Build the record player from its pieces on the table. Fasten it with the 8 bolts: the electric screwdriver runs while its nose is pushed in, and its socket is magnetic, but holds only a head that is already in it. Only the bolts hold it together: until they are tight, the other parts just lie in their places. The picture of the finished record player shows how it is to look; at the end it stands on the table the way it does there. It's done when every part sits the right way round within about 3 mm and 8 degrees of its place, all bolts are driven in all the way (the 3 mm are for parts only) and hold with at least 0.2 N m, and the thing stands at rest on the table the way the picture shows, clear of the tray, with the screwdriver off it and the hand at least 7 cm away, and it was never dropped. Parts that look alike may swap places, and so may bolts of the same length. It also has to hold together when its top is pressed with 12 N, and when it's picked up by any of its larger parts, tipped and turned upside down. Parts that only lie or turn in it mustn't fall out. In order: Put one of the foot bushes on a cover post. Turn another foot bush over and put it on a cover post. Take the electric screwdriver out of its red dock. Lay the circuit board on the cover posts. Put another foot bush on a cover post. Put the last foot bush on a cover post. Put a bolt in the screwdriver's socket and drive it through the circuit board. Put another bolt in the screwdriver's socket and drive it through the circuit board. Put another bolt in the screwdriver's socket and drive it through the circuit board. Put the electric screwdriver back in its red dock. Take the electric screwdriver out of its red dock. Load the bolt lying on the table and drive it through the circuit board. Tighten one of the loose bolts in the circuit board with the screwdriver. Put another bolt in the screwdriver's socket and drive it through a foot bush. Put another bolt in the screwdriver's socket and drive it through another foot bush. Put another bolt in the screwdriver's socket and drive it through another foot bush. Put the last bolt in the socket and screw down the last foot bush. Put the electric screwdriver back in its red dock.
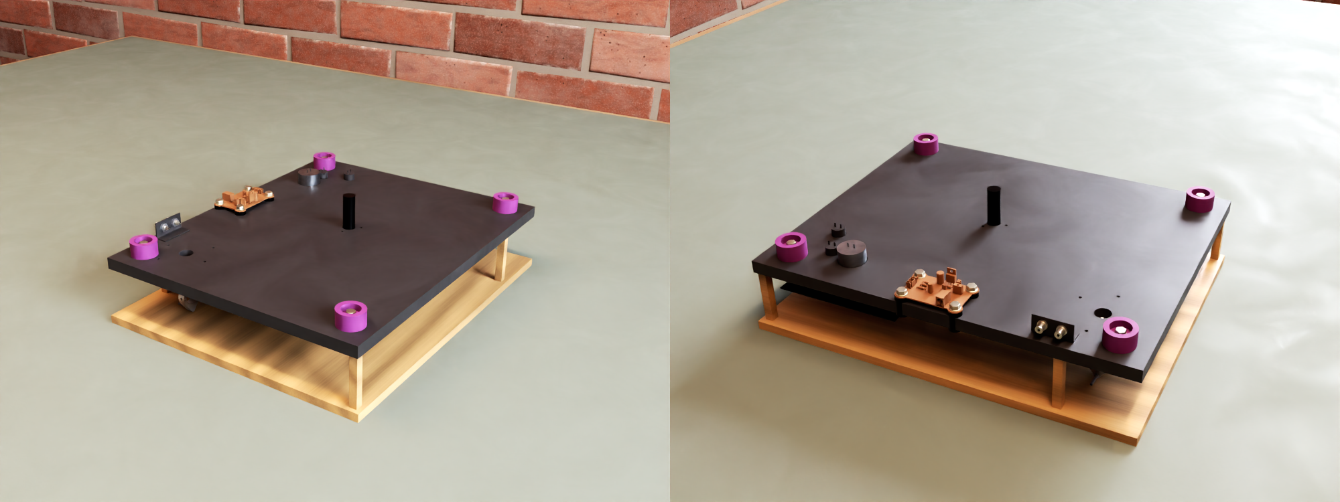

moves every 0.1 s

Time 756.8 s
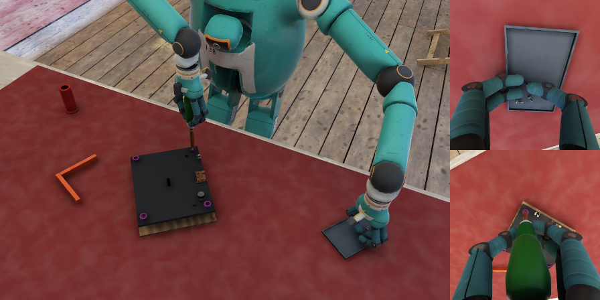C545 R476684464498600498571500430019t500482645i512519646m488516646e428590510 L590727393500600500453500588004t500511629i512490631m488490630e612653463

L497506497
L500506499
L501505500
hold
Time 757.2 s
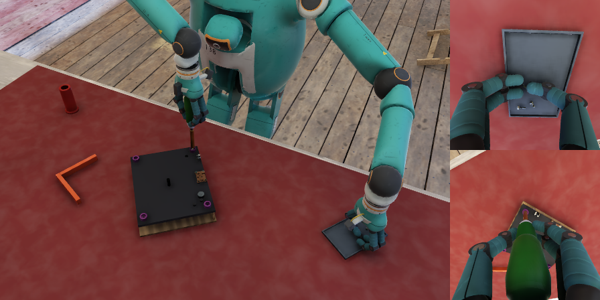C545 R476684464498600498571500430019t500482645i512519646m488516646e428590510 L590729393500600500454500589004t500511629i512490631m488490630e611654462

hold
L500500500t500496500i500504500m500504500
Lt500495500i500505500m500505500
Li500505500
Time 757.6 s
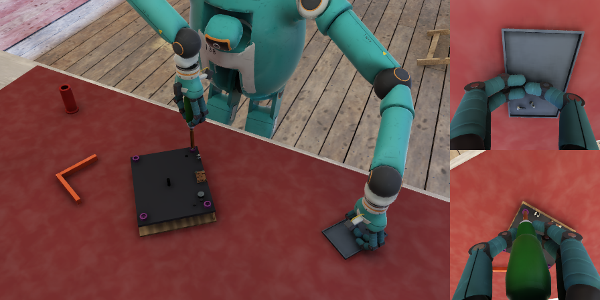C545 R476684464498600498571500430019t500482645i512519646m488516646e428590510 L590729393500600500454500589000t500508629i512493631m488494630e611654463

Lt500500499i500501500m500501500
L500500500t500498498i500503498m500502498
Lt500494496i500505497m500505497
Lt500492496i500506497m500506497
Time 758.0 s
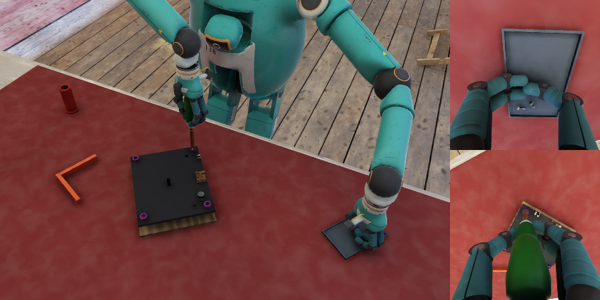C545 R476684464498600498571500430019t500482645i512519646m488516646e428590510 L590729393500600500454500589000t500505628i512496629m488496629e611654463

L500499500t500495497i500504498m500504498
L500497500t500496498
L499494500t500495497m500505498
L499493500i500504498
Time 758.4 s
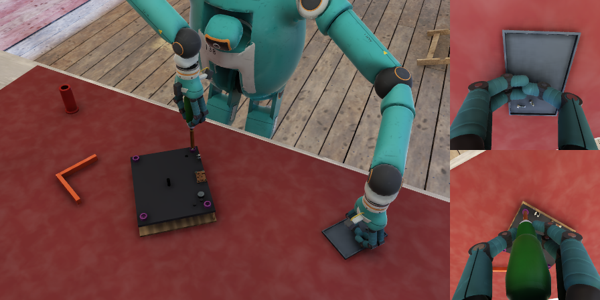C545 R476684464498600498571500430019t500482645i512519646m488516646e428590510 L590728393500600500454500589000t500505628i512497629m488496629e611654463

Lt500494497
Lt500494496m500506497
L500500500i500504498
hold
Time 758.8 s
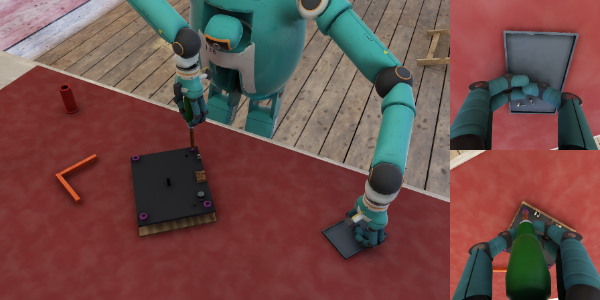C545 R476684464498600498571500430019t500482645i512519646m488516646e428590510 L590727393500600500454500589000t500505628i512497629m488496630e611653462

Lt500494496
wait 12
R500498500 L494498504501497503500
R500496500 L485495509503491509500
R504489497499498499500 L476492515505485515500
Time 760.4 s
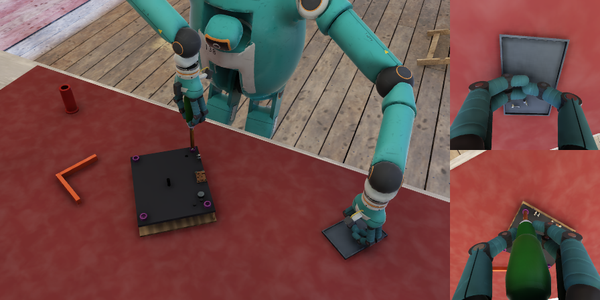C545 R476684464498600498571500430019t500482645i512519646m488516646e428590510 L586726395494600502449495586000t500505628i512497629m488496630e612654463

R511482492499495498500 L468491520507479520500e511510513
R521479483499490496500 L463490524510477523500
R531480475499484495500e517507489 L461490526513477524500
R538483470498481494500 L460490525516478523500
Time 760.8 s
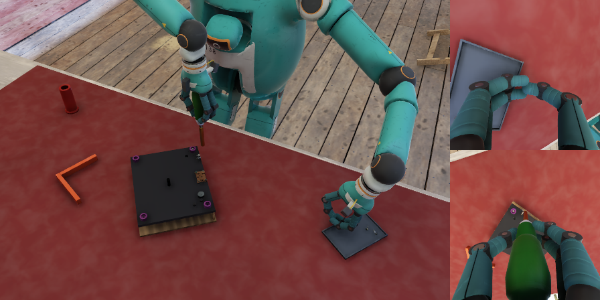C545 R485675457504600497581495441019t500482645i512519646m488516646e432591508 L570721405461591508430464562000t500505628i512497629m488496630e618658470

R541484467497480493500e526515485 L459491524518479523500
R540484468496480493500 L459490524519480522500
R540485470495480493500 L461490524521482522500
R534492475495482494500e528515490 L461490524523484521500
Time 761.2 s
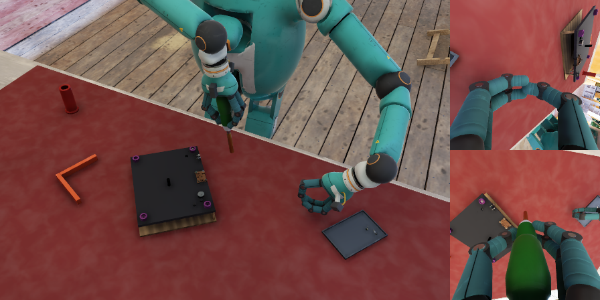C545 R503669443516599495594483469019t500482645i512519646m488516646e445598501 L551716416429569515435428524000t500504628i512497629m488496630e618667476

R526500480496487496500 L461491525524485521500
R515505487497492497500 L461491525525487521500t500495497m500505498
R506508495 L461492524527489521500
R500505499 L460492522527492520500
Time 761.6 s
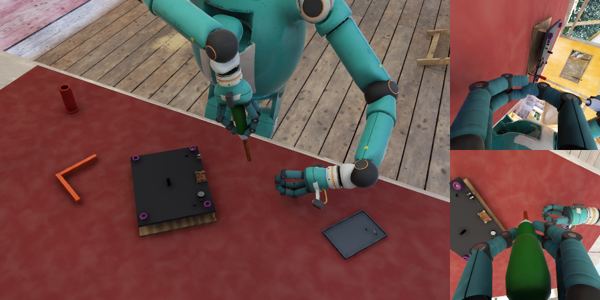C545 R511671437521598494596478483019t500482645i512519646m488516646e452604498 L533711427409536520460410480000t500505629i512497629m488497630e615678484

L461494523527494519500i500503498
L466494522525496517500m500504498
L473494517520498514500
L483496510512499509500
